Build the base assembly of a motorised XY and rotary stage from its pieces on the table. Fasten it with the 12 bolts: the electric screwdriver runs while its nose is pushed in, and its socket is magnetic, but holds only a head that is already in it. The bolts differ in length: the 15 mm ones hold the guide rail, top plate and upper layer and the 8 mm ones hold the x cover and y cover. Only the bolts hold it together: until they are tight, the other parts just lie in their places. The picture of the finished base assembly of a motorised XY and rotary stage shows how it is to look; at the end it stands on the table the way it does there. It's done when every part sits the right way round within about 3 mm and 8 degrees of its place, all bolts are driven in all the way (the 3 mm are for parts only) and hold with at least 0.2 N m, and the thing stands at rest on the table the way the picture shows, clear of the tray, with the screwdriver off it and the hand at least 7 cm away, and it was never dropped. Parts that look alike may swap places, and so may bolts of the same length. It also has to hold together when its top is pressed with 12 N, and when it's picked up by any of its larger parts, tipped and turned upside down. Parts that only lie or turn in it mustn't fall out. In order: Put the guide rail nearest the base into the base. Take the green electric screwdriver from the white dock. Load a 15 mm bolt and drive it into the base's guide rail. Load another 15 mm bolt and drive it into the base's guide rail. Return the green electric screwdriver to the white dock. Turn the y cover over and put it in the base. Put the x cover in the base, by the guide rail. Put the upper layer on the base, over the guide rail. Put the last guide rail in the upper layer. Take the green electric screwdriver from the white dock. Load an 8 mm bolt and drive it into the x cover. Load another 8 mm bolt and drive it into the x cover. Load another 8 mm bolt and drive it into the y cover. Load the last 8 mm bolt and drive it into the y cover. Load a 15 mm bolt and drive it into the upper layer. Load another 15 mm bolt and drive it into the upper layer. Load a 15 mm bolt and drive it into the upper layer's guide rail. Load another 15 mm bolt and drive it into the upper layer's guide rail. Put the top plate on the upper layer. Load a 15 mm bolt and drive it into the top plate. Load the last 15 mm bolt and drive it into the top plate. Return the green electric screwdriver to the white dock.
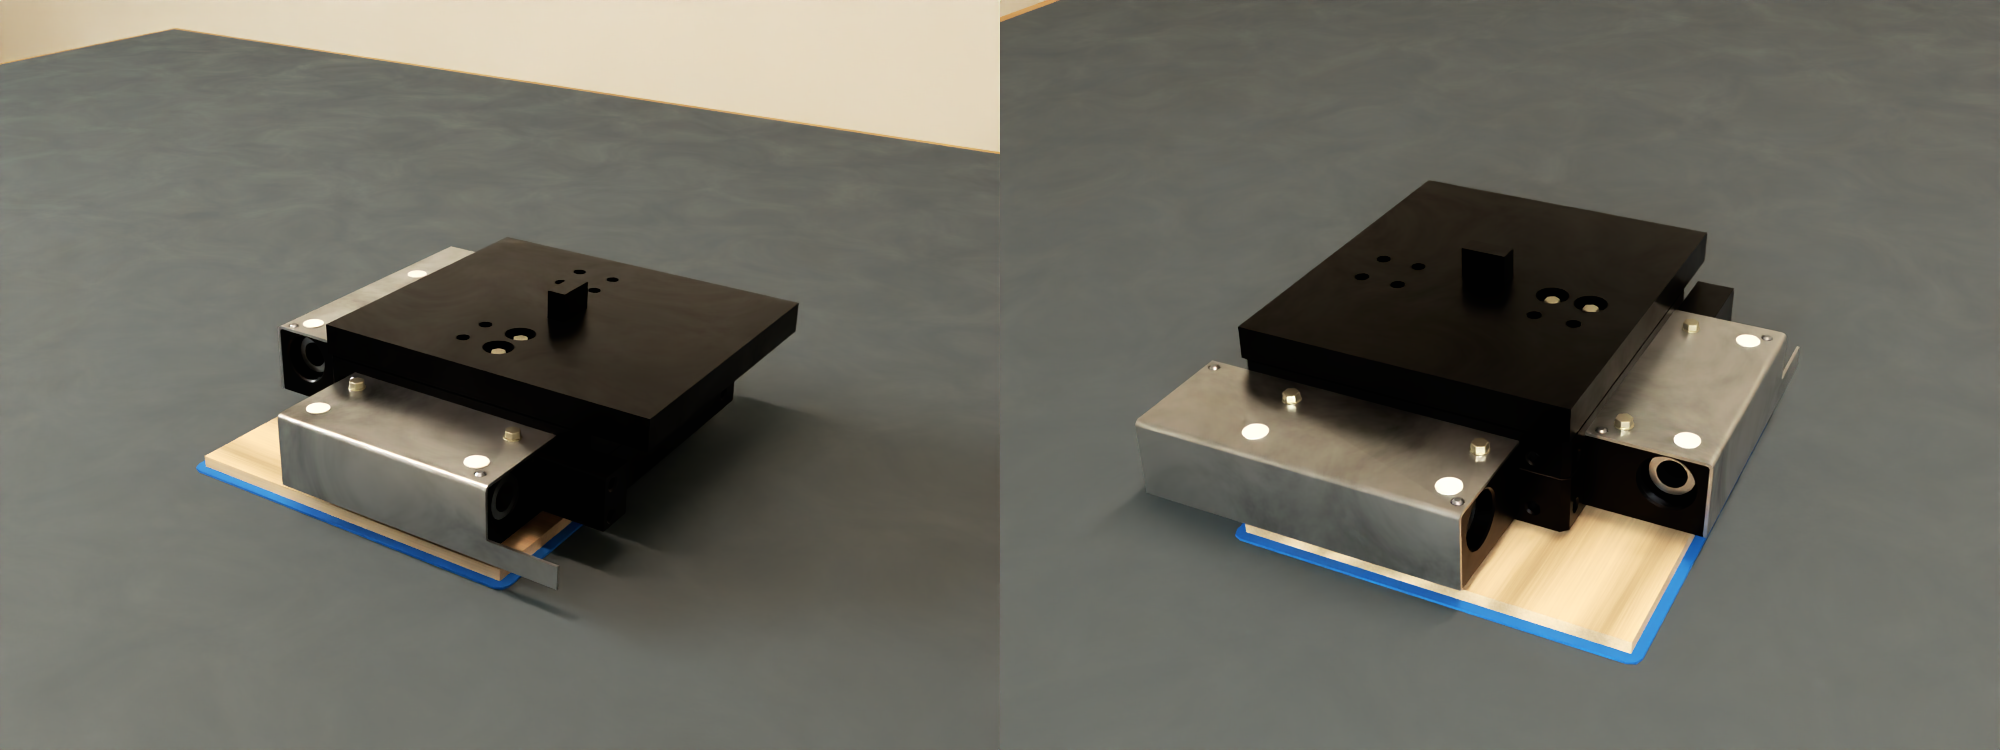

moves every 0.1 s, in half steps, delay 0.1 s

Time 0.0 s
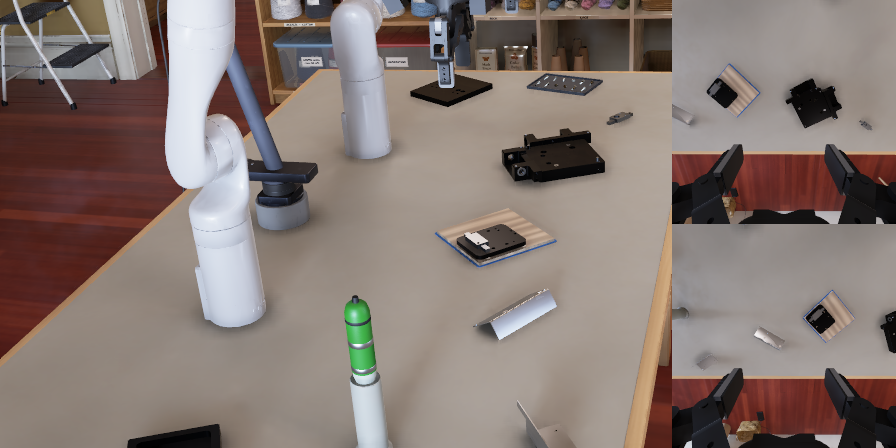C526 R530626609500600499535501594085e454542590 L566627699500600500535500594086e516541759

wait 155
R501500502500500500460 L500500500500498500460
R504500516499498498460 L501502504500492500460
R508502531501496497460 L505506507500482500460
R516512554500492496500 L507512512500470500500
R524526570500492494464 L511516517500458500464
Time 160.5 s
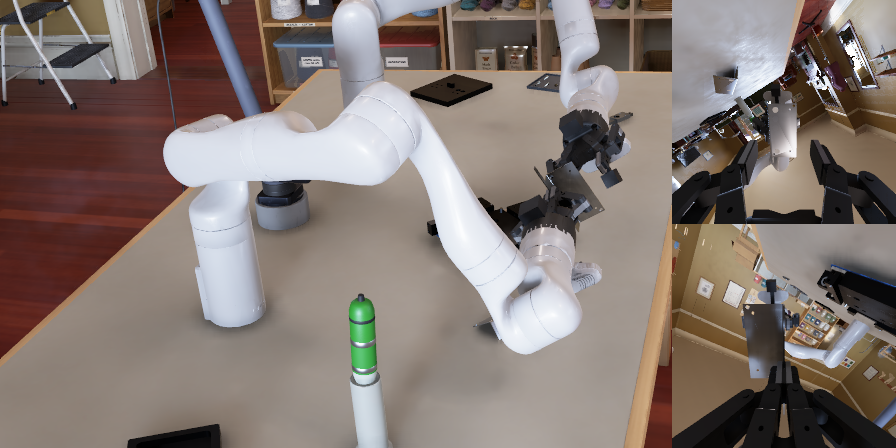C526 R564676606524494597417550524001e501616531 L578679624477508403583449477059e593612750

L495502487
L498504494
hold
hold
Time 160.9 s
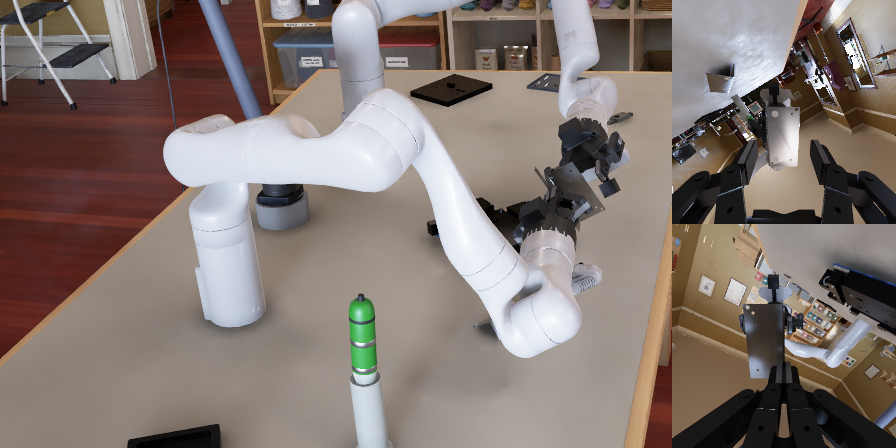C526 R564676606524494597417551524001e501616531 L577679621477507403583449477059e593613749

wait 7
L499500498
L496502491
L495504481
L492506473
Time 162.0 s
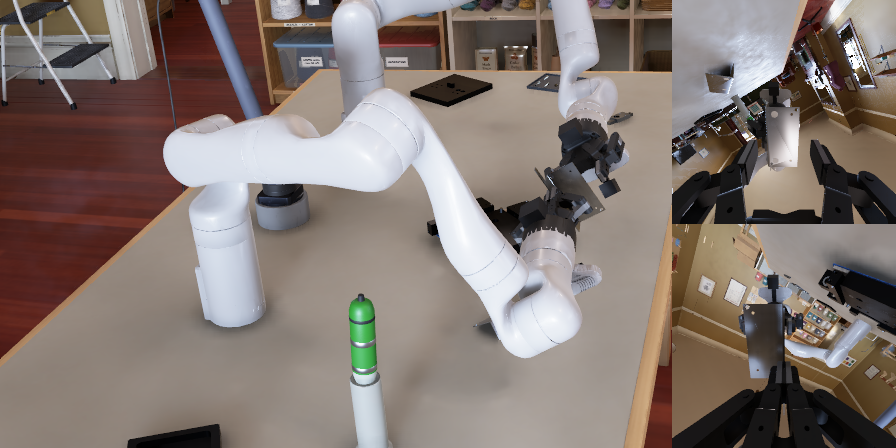C526 R564676606524494597417551524001e501616531 L577679620477507403583449477059e593613748

L493506471
L490504469
L493502477
L494502485
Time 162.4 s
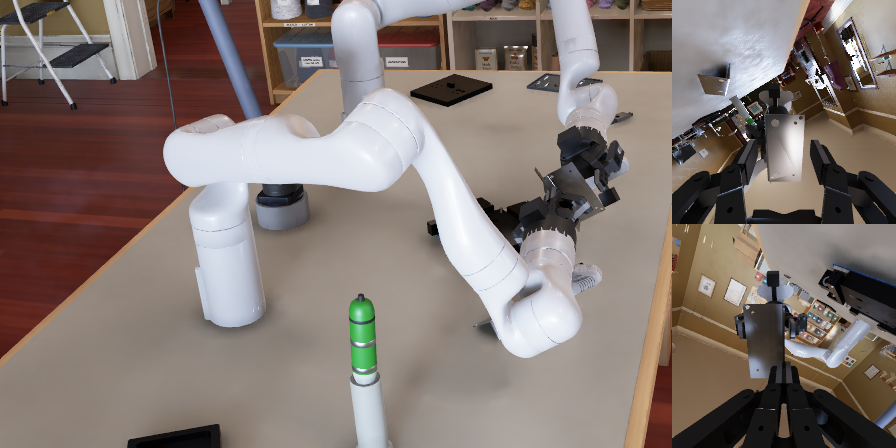C526 R564676606524494597417551524001e501616531 L576681615477507403583449477059e593615744

L497502493
hold
hold
hold
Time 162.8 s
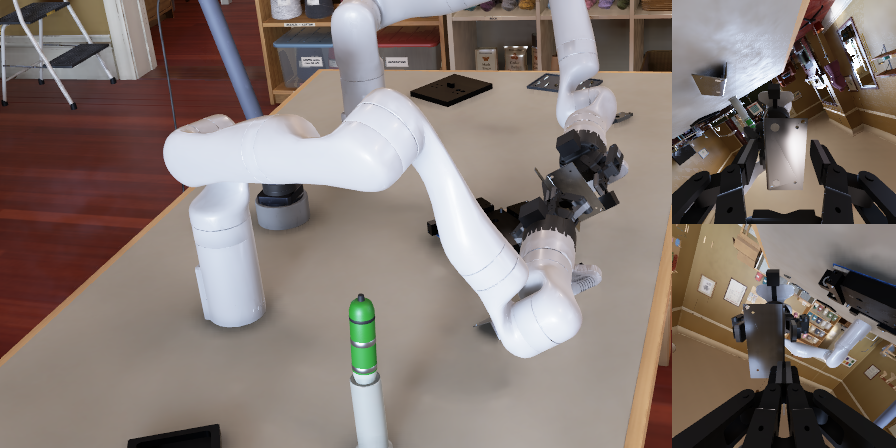C526 R564676606524494597417550524001e501616531 L575681612477507403583449477059e593616742

hold
L502500499500500500460
L500500500500500500460
L500500500500500500460
L500500500500500500460
L500500500500500500490
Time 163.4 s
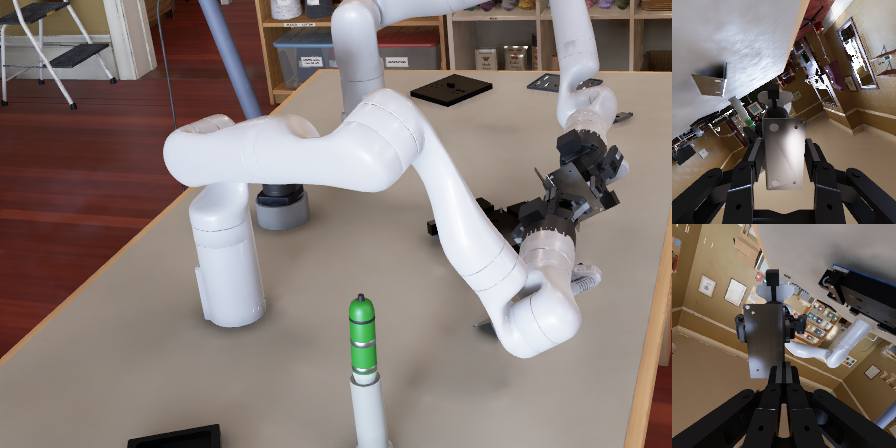C526 R564676606524494597417550524001e501616531 L575681612477507403583449477045e593616742

L500500500500500500490
L500500500500500500490
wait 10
R500500500502500499514
hold
hold
hold
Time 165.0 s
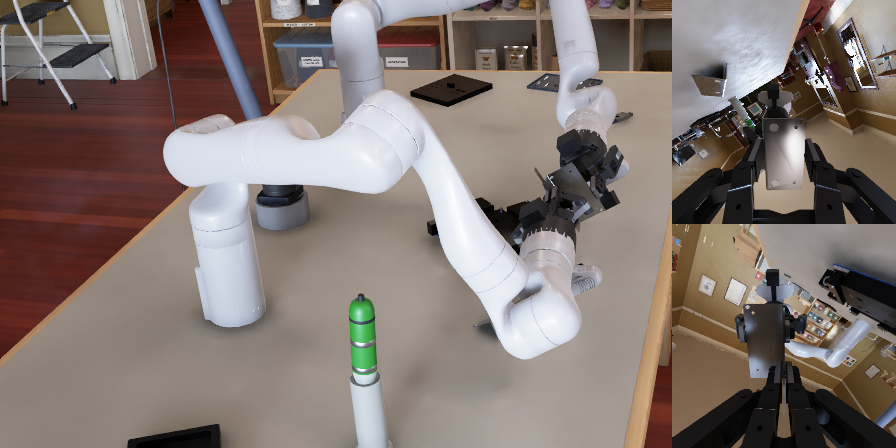C526 R564676606524493597417550524021e501617531 L575681612477507403583449477044e593616742

R500500500
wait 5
R499500498
R496500491
R495500481
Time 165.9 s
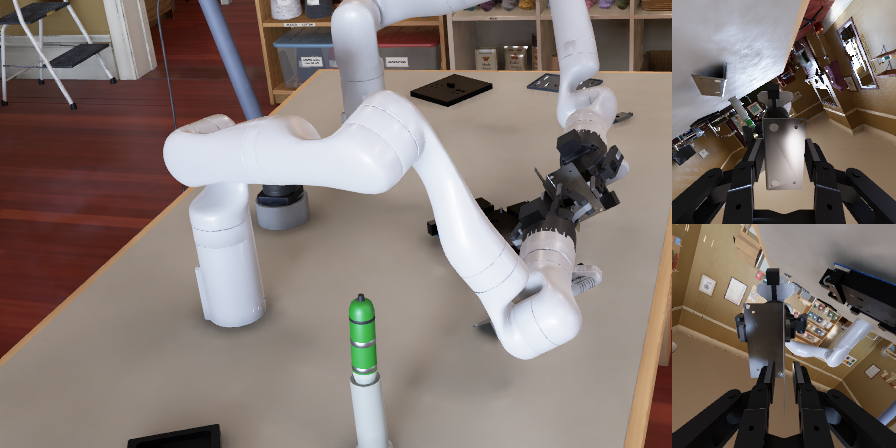C526 R564676606524493597417551524020e501617531 L575681612477507403583449477044e593616742

R492502462
R490504450
R489504453 L498500501
R491500471 L497498503502500499500
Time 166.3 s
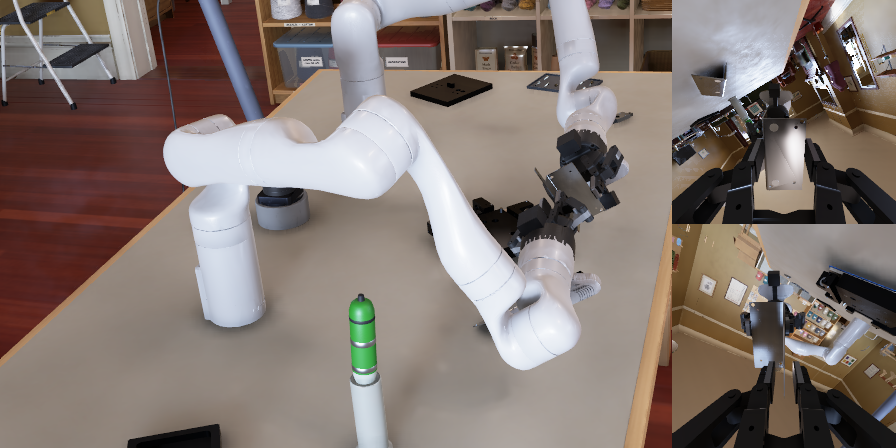C526 R563676599524493597417551524020e499618529 L575681612477507403583449477044e593616742

R496500489499500498500 L492496512509500496500
R500500496497500497489 L484492521518500491500
R503502501492500490500 L474490533527502486500
R503502503484500480500 L465494543536504482500
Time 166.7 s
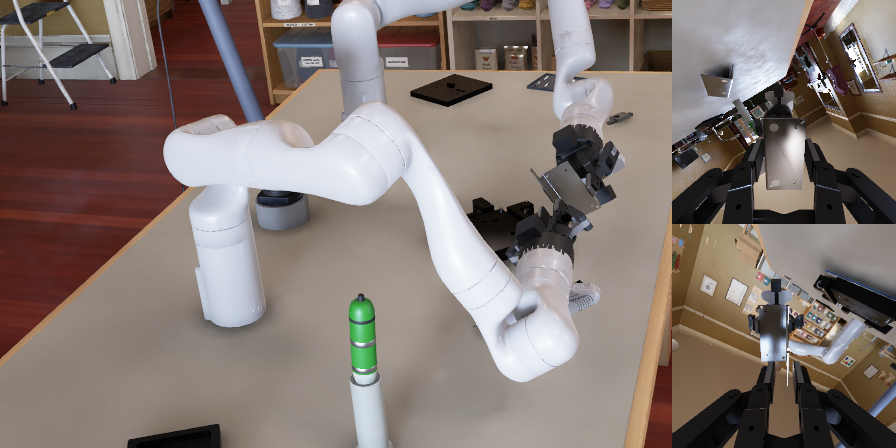C526 R561677595524494597418551524018e497618528 L573680615477514404581448474044e591609743

R501506504475500469500 L460500552542504480500
R501508504467498459500 L457504555543504479500
R502512506464496456500 L456510558543506479500
R502510506463494454500 L455512556542508480500
